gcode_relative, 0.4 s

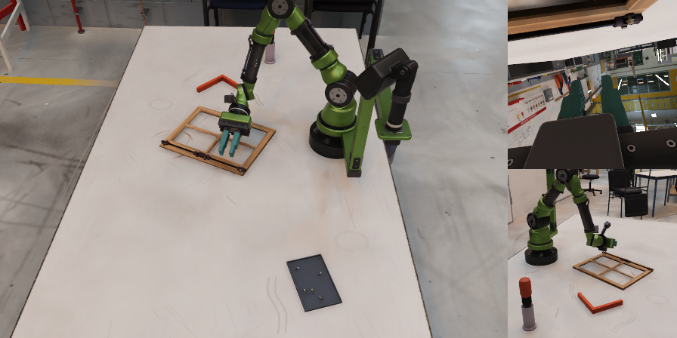R 346 146 81, 22 90 -37, -97 24 0, 22. Camera 219 1229 1043, 3 -72 -69, -100 -4 -1

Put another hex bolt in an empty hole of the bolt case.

G91 G1 X-48.0 Y72.6 Z16.0 A-9.4 B2.1 C25.8 S22.1
